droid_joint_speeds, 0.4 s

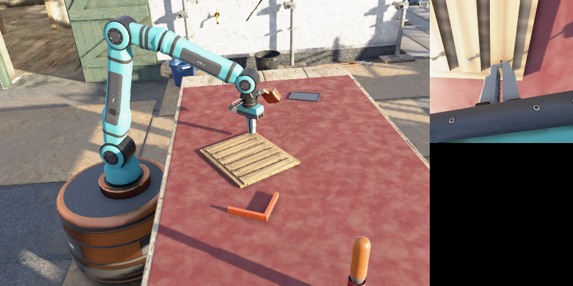R joints 17 10 105 3 63 -63, 706 -189 42, 4 2 -100, -71 70 -1, 6. Base. Camera 611 -1668 832, -4 87 -49, 100 0 -8

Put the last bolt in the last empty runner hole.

[0.01, 0.00, 0.01, 0.00, -0.01, -0.01, 1.00, 0.000, 0.000, 0.000]
